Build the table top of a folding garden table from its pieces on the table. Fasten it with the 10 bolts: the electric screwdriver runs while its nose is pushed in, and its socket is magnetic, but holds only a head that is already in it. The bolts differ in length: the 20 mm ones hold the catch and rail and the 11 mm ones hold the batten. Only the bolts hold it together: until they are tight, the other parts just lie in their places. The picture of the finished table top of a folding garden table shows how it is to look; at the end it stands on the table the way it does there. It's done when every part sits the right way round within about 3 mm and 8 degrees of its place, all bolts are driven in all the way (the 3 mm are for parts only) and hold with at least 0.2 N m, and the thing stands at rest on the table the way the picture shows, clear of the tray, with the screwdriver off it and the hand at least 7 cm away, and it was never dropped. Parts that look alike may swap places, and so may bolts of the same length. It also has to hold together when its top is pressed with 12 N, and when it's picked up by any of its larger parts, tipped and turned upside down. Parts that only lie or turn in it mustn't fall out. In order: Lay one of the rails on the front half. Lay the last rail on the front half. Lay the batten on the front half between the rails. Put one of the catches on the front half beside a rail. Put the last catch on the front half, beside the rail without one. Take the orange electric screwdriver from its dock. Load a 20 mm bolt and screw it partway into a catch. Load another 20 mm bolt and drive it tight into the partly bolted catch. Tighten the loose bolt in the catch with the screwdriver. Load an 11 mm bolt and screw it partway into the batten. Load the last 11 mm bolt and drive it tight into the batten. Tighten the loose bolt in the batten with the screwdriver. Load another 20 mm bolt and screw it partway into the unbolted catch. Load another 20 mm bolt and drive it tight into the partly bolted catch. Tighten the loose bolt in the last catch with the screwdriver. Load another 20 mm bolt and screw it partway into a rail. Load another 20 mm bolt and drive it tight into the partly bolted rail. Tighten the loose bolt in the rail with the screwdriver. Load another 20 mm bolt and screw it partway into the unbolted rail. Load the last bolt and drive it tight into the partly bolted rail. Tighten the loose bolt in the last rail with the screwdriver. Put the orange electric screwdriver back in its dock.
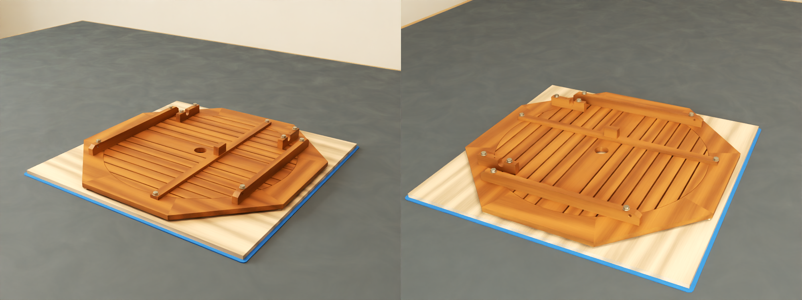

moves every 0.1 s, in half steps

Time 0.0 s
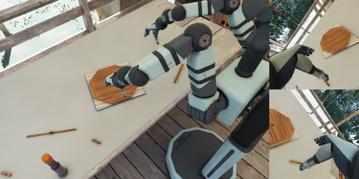C551 R513674482501600500434500575080t513490603i518589604m503589605r489590602e597614461 L470671390500600500566500425081t513510603i518411604m503411605r489410602e543598382

R504498501 L504498501
hold
hold
L502498498
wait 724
R502500498
R502506498 L504506501
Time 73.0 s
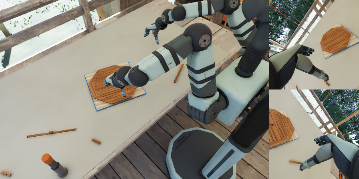C551 R513674482501600500434500575080t513490603i518589604m503589605r489590602e597614461 L469671390500600500566500425081t513510603i518411604m503411605r489410602e543598382

R504522501e498526502 L504522501e498524502
R504538501e500544500 L502538500e500544500
R502548500e498554498 L502546500e500556500
R502546500e498554498 L502544500e500554500
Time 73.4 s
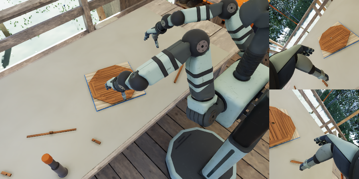C551 R513682482501600500434500575080t513490603i518589604m503589605r489590602e596622461 L469679390500600500566500425081t513510603i518411604m503411605r489410602e542605383

R504540499e500548498 L504540499e502548500
R504526499e500536498 L504526499e502536500
R504510499
L502500500
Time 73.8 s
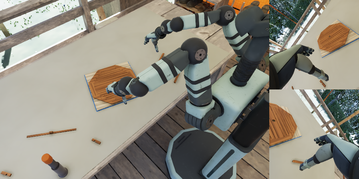C551 R513688482501600500434500575080t513490603i518589604m503589605r489590602e597629461 L470685390500600500566500425081t513510603i518411604m503411605r489410602e543612382

hold
hold
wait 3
L504498499
hold
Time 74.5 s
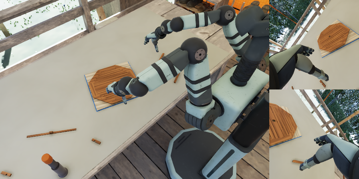C551 R513688482501600500434500575080t513490603i518589604m503589605r489590602e596628461 L469685390500600500566500425081t513510603i518411604m503411605r489410602e542612382

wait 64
Rm500499500
Ri498500500m500487500r500493501
Ri497500500m500460488r500468497
Ri496500500m501454471r501447475
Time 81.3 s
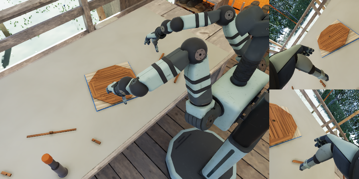C551 R513688482501600500434500575078t513490603i516589604m503572604r489578603e596629461 L469685390500600500566500425081t513510603i518411604m503411605r489410602e542612382

Ri497500500m502465461r502455458
Rm502485469r501477462
Rr501495479
hold
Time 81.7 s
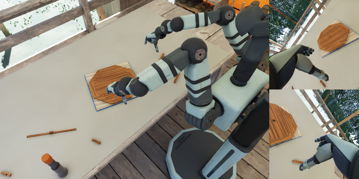C551 R513688482501600500434500575061t513490603i513589604m505537563r491533560e596629461 L469685390500600500566500425081t513510603i518411604m503411605r489410602e542612382

Rr501500495
Rr500501496
hold
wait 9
R504500502t500502501i500498501
